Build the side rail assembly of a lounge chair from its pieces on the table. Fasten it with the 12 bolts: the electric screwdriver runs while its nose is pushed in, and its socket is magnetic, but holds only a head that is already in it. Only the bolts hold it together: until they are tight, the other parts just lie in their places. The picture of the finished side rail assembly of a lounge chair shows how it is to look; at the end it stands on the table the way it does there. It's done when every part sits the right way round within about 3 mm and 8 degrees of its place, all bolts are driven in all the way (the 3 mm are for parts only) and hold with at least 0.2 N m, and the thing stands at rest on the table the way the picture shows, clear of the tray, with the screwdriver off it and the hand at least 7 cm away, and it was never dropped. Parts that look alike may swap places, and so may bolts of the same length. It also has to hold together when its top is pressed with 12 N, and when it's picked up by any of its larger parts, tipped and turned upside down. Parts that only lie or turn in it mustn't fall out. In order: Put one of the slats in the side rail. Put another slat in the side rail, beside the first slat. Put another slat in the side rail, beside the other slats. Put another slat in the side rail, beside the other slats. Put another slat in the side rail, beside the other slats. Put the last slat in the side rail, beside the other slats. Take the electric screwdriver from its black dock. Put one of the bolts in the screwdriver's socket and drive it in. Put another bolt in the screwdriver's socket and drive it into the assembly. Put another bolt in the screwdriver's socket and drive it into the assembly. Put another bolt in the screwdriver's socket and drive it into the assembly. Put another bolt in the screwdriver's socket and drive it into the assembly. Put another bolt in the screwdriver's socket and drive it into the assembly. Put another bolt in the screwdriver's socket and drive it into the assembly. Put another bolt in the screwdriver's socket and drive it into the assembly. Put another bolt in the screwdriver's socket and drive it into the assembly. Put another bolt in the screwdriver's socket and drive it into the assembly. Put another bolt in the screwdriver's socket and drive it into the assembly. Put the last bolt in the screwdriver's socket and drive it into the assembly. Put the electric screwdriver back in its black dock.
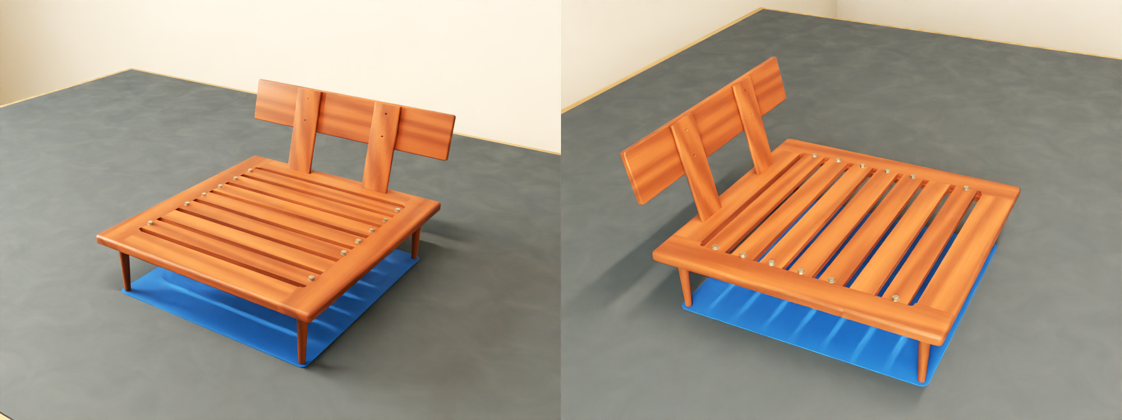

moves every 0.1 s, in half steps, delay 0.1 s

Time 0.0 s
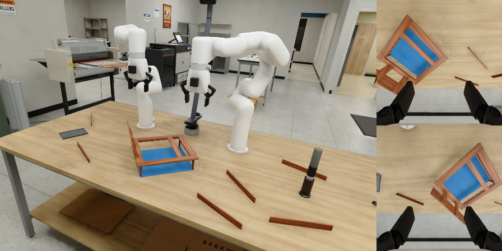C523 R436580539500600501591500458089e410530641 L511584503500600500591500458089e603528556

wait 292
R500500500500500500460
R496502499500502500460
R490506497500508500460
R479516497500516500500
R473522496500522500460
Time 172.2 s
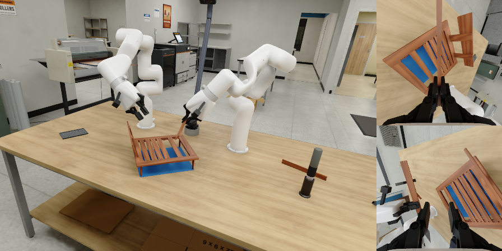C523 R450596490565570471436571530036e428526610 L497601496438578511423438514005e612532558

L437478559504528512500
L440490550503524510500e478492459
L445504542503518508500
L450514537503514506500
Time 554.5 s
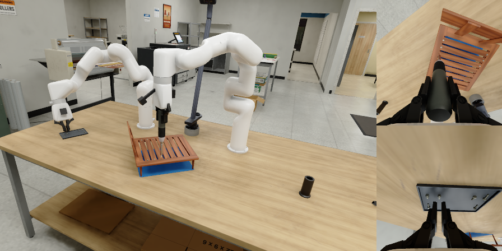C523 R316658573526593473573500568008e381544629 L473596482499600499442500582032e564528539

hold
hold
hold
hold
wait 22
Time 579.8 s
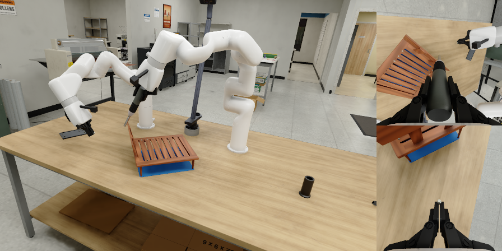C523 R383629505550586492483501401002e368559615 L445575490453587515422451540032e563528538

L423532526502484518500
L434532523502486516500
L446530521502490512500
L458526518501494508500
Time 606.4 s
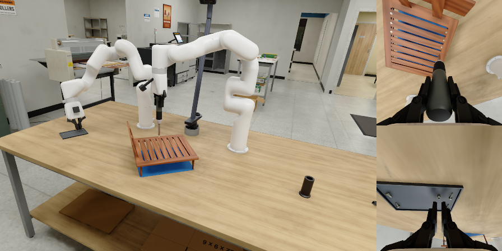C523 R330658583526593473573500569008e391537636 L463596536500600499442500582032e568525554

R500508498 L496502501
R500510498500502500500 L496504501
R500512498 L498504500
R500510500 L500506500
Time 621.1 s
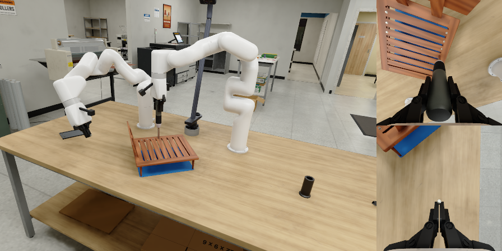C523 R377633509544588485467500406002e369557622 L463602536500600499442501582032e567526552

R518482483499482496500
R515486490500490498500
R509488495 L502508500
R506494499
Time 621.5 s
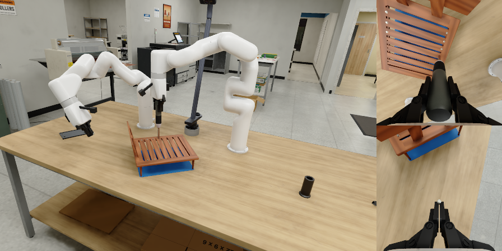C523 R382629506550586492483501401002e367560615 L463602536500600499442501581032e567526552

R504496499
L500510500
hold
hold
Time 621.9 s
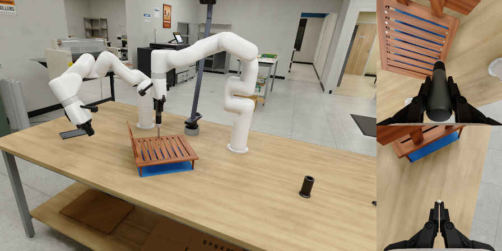C523 R383628505550586492483501401002e367559615 L463603536500600499442500582032e567526552

L502510502
hold
hold
hold
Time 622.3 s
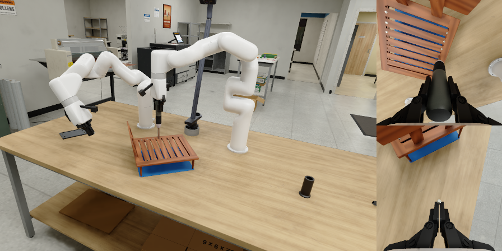C523 R383628505550586492483501401002e367559615 L463603536500600499442501582032e567526552

hold
hold
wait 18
L500508500
L500504500
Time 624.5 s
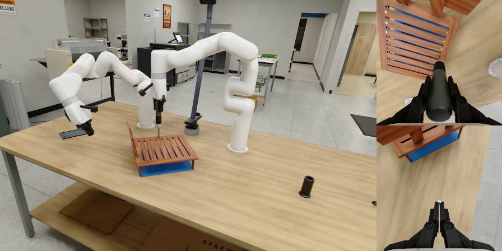C523 R383629505550586492483501402002e367559615 L463603536500600499442501582032e567526552

L500498500
L500492500
L498484500500500502500
L500468498500498502500
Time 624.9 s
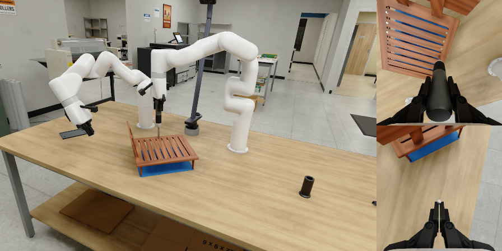C523 R383629505550586492483501402002e367559615 L463602536500600499442500582032e567526552

L499452496503496504500
L503444492505492507500
L506440487509488509500
L506434481511486511500
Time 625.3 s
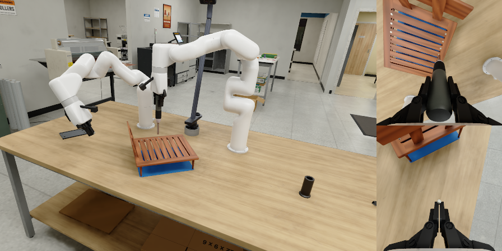C523 R383629505550586492483501402002e367559615 L463593535496600501440497580032e570525555

L505430475514482514500
L497432466515478518500
L487438459515478518500
L476452453515476518500
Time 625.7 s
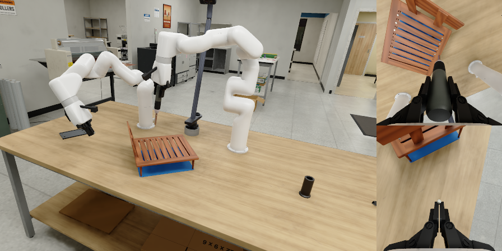C523 R383629505550586492483501402002e367559615 L463579530485598510431482570032e573525560

L463462448513476522500
L448474446511478523500
L436482440511478523500
L424496444511478523500
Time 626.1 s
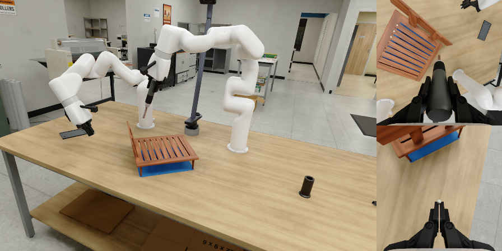C523 R383628505550586492483501402002e367559615 L456571519468593515424465555032e571525555

L412504445509478523500
L413516449507478523500
L425522453505480522500
L435528464505482520500
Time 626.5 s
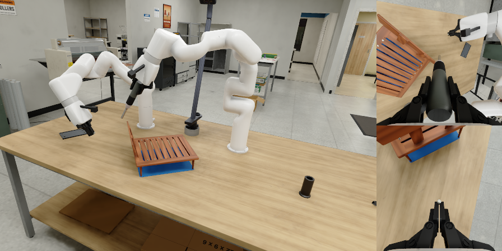C523 R383629505550586492483501402002e368559615 L438572506451586515423450538032e565527541

L442536471504486518500
L451540480502490514500
L462542491501492510500
L472536500501494508500
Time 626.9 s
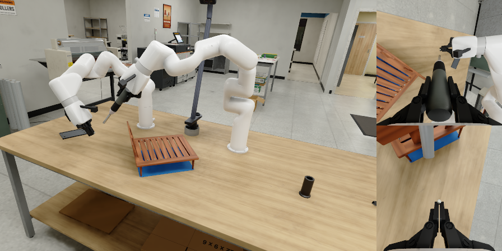C523 R383629505550586492483501402002e367559615 L426580499440579511425440528032e559530533

L476526503
L484516502498500502500e492508483
L490510503
L496504501
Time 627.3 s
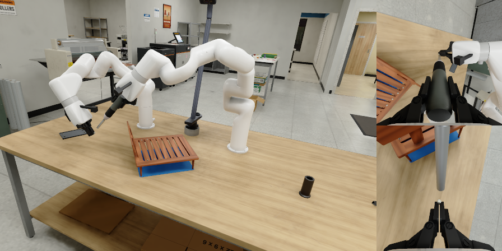C523 R383629505550586492483501402002e367559615 L420586498437577510426437526032e556533529

hold
hold
hold
hold
hold
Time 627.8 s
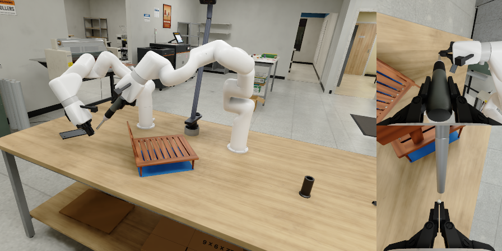C523 R383629505550586492483501402002e367559615 L420587498437577509427437526032e556533528

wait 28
R500498500
R502496498
R505490495
R507484495
R509482495 L500498500500500502500
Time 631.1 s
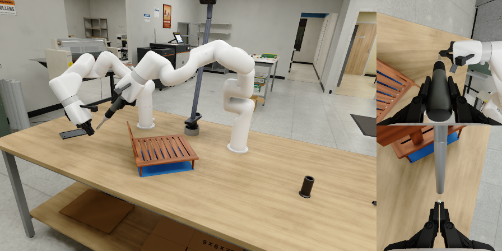C523 R383628505550586492483501402002e368559615 L420587498437577509427437526032e556533528

R508484497
R510488499 L500498500
R506490499
R506494499
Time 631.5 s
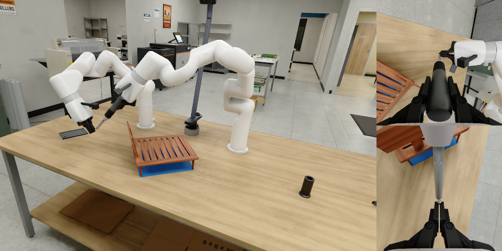C523 R385624504549587492483500402002e369558615 L420587498437577509427437526032e556533528

R504494499
R504496499
R504496499
R504496499
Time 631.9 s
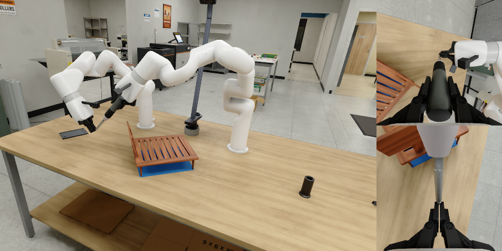C523 R386623504550586492483501402002e369557615 L420587498437577509427437526032e556533528

R506496499
R504500499
R506500499
R506500499500498500500
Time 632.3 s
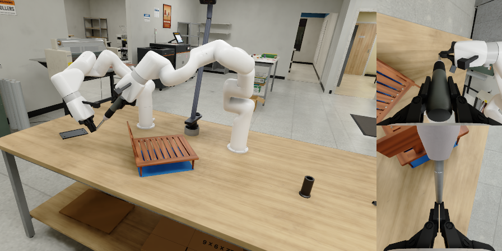C523 R386623504549587492483501402002e369557615 L420587498437577510427437526032e556533528

R504498499501498508500e512484496
R504496499502500514500 L498498500498502502500
R504494499502500516500 L498498500490512503500
R500496500502500514500 L496498503481524507500
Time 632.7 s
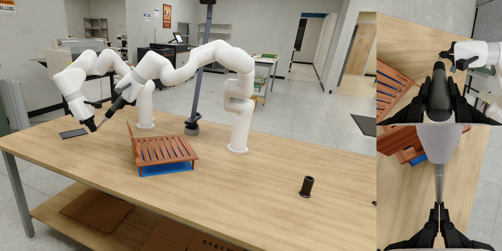C523 R387623504545589493483501401002e371554614 L420587498438578510427438527032e556533528

R500494498502500512500 L498498500477530507500
R500496500501500508500 L498498500477530507500
L498498500477530507500
L498500500476528505500
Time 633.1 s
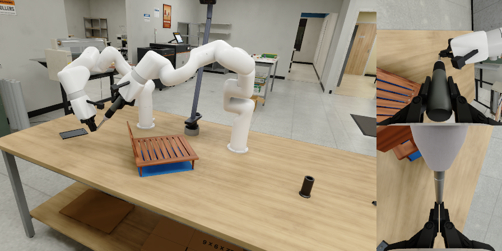C523 R387622504536593494483500401002e374551614 L420587498437577510436442551032e557533527

L498500500476528505500
L500500500476530505500
L500500500477530507500
L500500502476528505500
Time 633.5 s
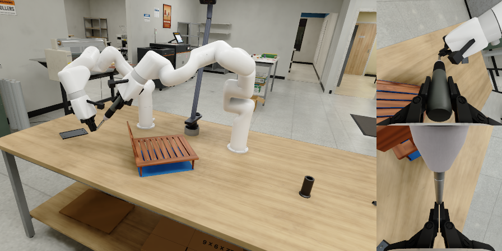C523 R387622504536593494483500401002e374550614 L420587498437577510452452573032e557534526

L500500502476528505500
R500498500500500502500 L500500500478528505500
R500498500501500506500 L498500498478530505500
R500496500501500510500 L498498500476530505500
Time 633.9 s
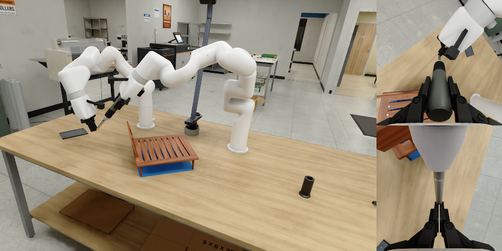C523 R387622504535593494483500401002e374550614 L420587498436576510472465589032e558534525

L498498502474530505500
L498500500480526505500
L498500500488516502500
hold
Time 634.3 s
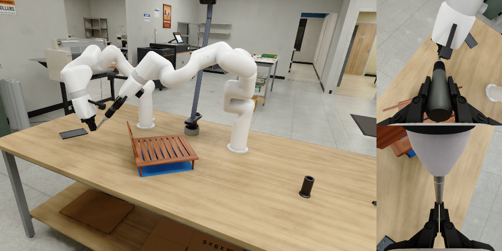C523 R387622504531595495483500401002e376549613 L420587499436576510493481598032e558535523

hold
hold
hold
hold
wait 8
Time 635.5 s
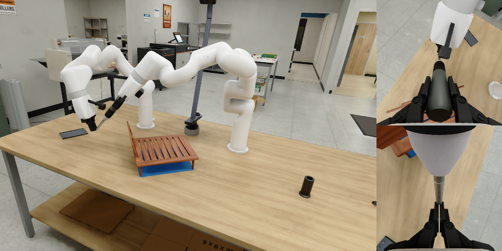C523 R387622504531595495483500401002e376549613 L420587499436577510495483598032e558535523

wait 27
R500500498500500500514
R500500498500500500503
R500500500
hold
hold
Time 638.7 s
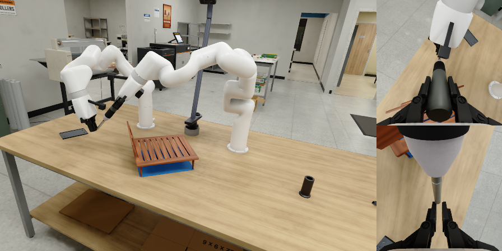C523 R387622504531595495483500401015e376549613 L420587499437577511495482598032e558535522

R498502500
R496504501 L502496500
R492508503 L506492497
R489512506500500502500 L510486497
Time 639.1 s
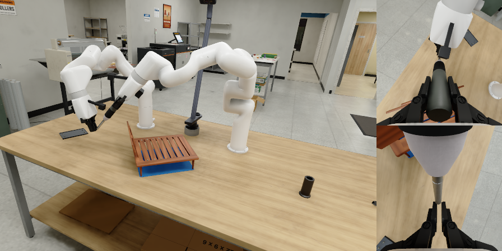C523 R387622504531595495483500401008e376549613 L420587499437577510495483598032e558535523

R478518515503504504503 L514476496500498500500
R469520522501506508503 L522468497500496498500
R454524532502510512503 L536460495499496494500
R447526541504512514496 L550456493499494492500
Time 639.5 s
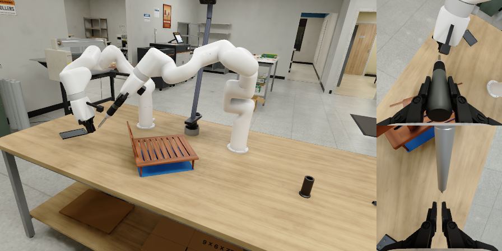C523 R382625507528596495480500402012e376548615 L423583498437577509493483598032e561533525

R432530553504516516500 L562458494498492488500
R426530562505518520500 L572462494498490486500
R420528569507520521500 L584468491500488484500
R420524569509520521500 L591474484500486482500
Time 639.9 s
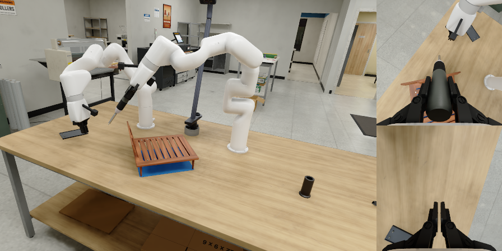C523 R368632518516599495469501405006e379545623 L436574497443582505486485598032e567527538

R417526574509520523500e533474518 L600480481499486480500
R421528571509520523500 L604488478499486480500
R418530569511520521500 L604490476499484480500
R415532572513522520500 L600494477501484478500
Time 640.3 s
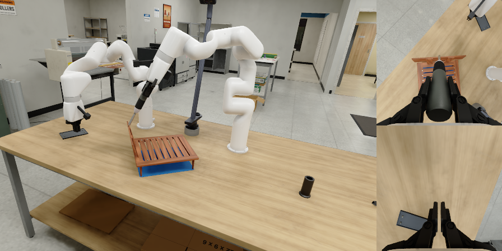C523 R350638533499600501455500411005e385540627 L457570494455589499475488596032e569526558

R422528569513522520500 L588504476501484478500
R428526566513520520500 L573518476503482477500
R426526566513520520500 L556532482505482475500e490502499
R428526562513518519500 L540540485505482475500
